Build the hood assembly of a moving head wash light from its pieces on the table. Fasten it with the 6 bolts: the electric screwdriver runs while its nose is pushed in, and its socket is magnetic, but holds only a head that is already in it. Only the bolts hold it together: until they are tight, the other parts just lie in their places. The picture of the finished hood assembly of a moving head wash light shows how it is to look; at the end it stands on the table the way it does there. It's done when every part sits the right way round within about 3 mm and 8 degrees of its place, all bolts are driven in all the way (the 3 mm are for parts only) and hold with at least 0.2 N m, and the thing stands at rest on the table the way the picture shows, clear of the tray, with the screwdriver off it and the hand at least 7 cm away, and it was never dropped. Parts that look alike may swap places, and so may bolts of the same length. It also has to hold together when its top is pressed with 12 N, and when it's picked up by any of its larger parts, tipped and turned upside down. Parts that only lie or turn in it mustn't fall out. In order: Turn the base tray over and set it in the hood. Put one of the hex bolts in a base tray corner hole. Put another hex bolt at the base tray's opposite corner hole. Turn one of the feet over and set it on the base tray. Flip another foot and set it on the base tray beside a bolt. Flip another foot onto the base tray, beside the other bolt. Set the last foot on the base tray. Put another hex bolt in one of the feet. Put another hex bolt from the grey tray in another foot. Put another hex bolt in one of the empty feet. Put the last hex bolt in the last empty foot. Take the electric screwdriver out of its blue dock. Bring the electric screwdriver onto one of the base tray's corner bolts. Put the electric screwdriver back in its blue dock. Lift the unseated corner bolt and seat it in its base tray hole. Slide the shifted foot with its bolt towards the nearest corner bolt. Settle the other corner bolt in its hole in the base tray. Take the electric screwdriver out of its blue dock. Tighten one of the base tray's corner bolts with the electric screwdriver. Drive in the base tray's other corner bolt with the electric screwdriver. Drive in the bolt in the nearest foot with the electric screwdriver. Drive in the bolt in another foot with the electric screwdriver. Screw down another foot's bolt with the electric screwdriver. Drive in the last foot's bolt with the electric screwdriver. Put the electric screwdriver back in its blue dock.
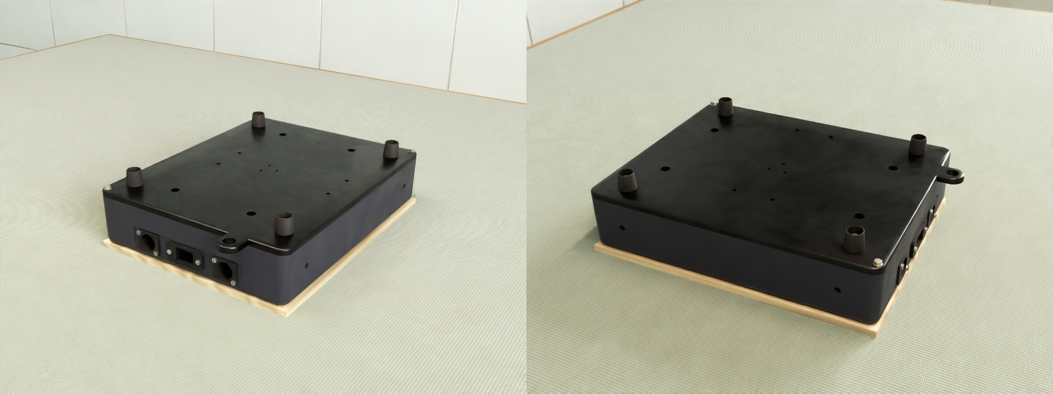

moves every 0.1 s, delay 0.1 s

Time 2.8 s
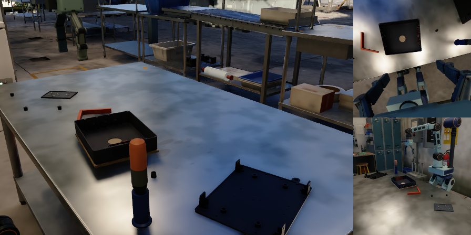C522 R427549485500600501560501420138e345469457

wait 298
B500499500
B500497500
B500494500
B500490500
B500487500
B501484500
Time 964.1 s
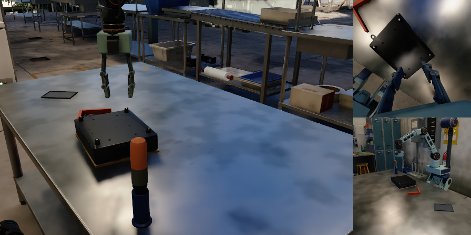C522 R456579498499600501600501503060e384480459

R512490451499495500500
R514490449500495500500
R514490452500494500500
R514491451499494500500
R514493451499495500500
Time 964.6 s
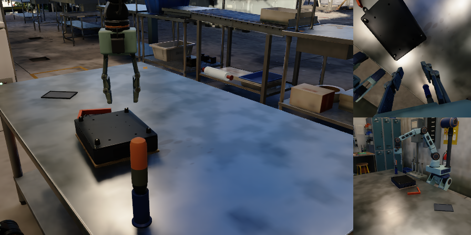C522 R464574471498600500599502515060e382478450

R514492450500495500500
R513491451500495500500
R513492452499494500500
R513494451499494500500
R513495451500495500500
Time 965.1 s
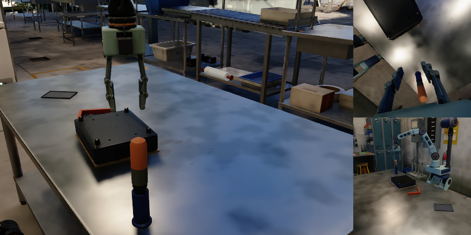C522 R471569444498600500597502525060e385480441

R513494451500495500500
R512495452499495500500
R511495454499495499500
R509497460500495499500
R508500467500496500500
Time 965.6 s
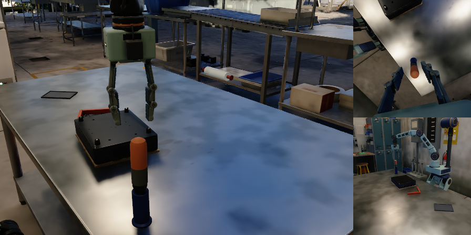C522 R478566418498600500594502534060e391485432

R506504478
R504505488499499500500
R501503495
R500501498
hold
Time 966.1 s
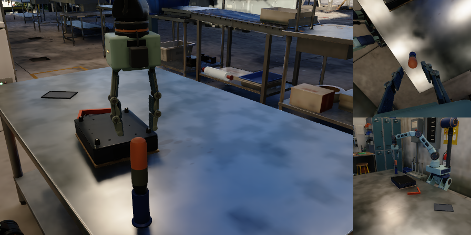C522 R480568410497600500593502538060e395489427

hold
hold
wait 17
R500503501
R501506501
R501511501
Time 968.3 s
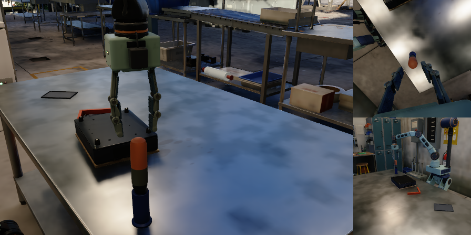C522 R480569410498600500593502537060e394489427

R501518500
R501524501500499499500
R501528501
R500527501500500500500
R500525500
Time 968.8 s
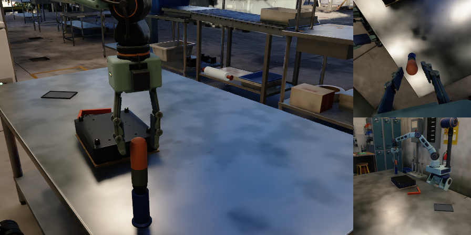C522 R480580410498600500592502538060e396490427

R501519500
R500515500
R500509500
R500505500
hold
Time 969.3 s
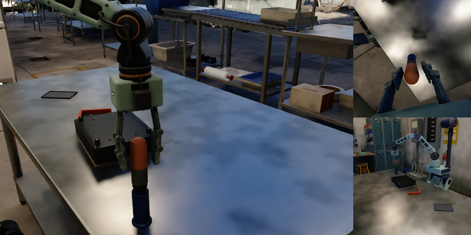C522 R481589410498600500592502538060e398492426

R499501501
hold
hold
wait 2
R501500500500500500460
R500500500500500500460
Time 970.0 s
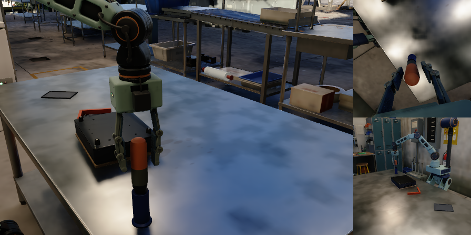C522 R480589411498600500592502538060e398492426

R500500500500500500460
R500500500500500500460
R501500500500500500490
R501500500500500499490
R501499500500500499490
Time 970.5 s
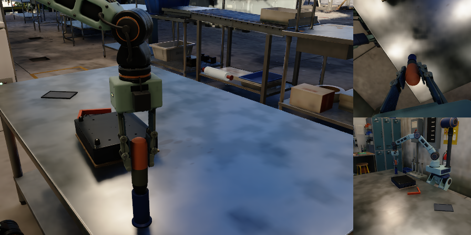C522 R480589410497600500592503538036e398492426

R501498500
R501494501
R501488501
R500480501
R499474500
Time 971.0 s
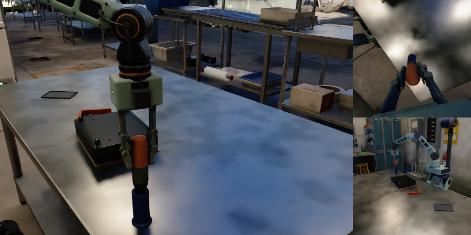C522 R481587411498600500592502538036e398492426

R499470499
R500466499
R500465499
R499469500
R499474500
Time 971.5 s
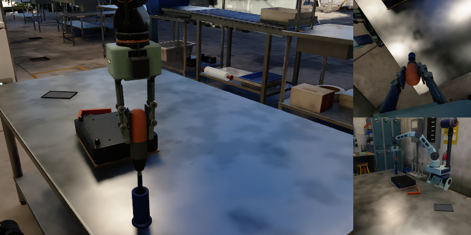C522 R480573411498600500593502538036e395489427

R499481500
R500488500
R500494500
hold
hold
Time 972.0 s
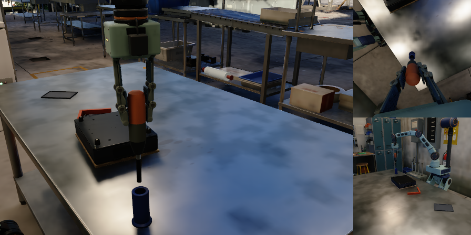C522 R480562410498600500593502538036e394488428

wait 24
R498498504500499500500
R494497509500497500500
R489495518500494500500
R483494525501491500500
R478494532501488500500
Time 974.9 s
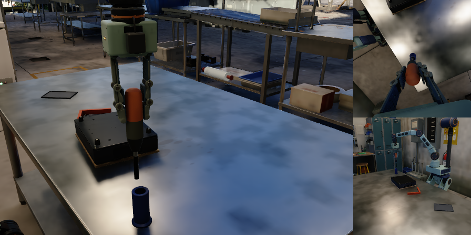C522 R478562414498600500591502542036e391485429

R474495537501487500500
R471497542501485500500
R470498543501485501500
R470500543501485501500
R472502542501485501500
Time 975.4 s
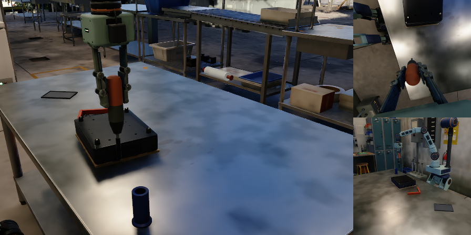C522 R463561435499600501577501564036e376476437

R472503542501486501500
R472504542501486501500
R471504541501485501500
R472505539501486501500
R475506536501487501500
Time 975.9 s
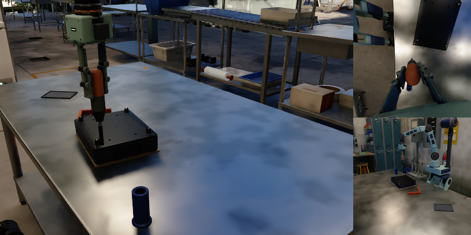C522 R448563458497600501556500583036e364471444

R479507533501489501500
R484506526501491501500
R490504517501494500500
R495501508501497500500
R498499503
